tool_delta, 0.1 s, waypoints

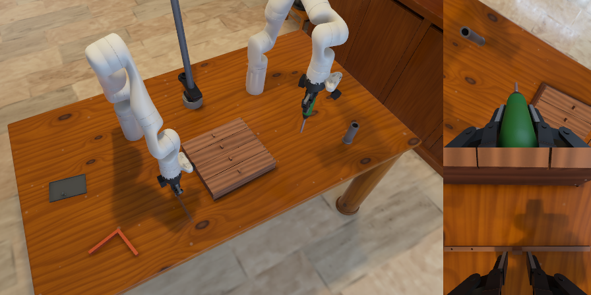R -181 1153 613, 0 100 0, 52 0 -85, 30. L 336 903 841, 2 100 0, -54 1 -84, 37. Camera 1966, 0 82 58, 100 -1 0

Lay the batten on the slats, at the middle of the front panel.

R500499519500500499500 L500500499499501500463
